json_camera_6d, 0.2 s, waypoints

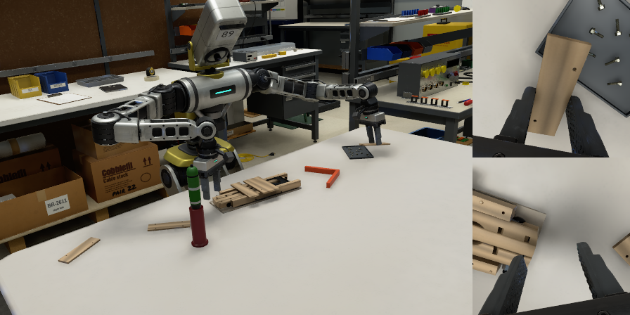R -76 107 1384, 7 94 34, -46 33 -82, 55. L 565 -66 1785, 23 94 26, -35 -17 92, 34. Base. Camera 1398, -7 -94 -34
{"right": {"position": [-0.076, 0.107, 1.384], "rotation": [0.886, 0.101, -0.452, -0.459, 0.334, -0.824], "gripper": 0.055}, "left": {"position": [0.565, -0.066, 1.785], "rotation": [-0.909, 0.301, -0.287, -0.348, -0.173, 0.921], "gripper": 0.034}, "base": [0.000, 0.000, 0.000]}

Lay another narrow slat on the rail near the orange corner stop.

{"right": {"position": [-0.104, 0.120, 1.364], "rotation": [0.947, 0.046, -0.319, -0.315, 0.338, -0.887], "gripper": 0.055}, "left": {"position": [0.539, -0.051, 1.740], "rotation": [-0.954, 0.245, -0.171, -0.215, -0.165, 0.963], "gripper": 0.001}, "base": [0.000, 0.000, 0.000]}
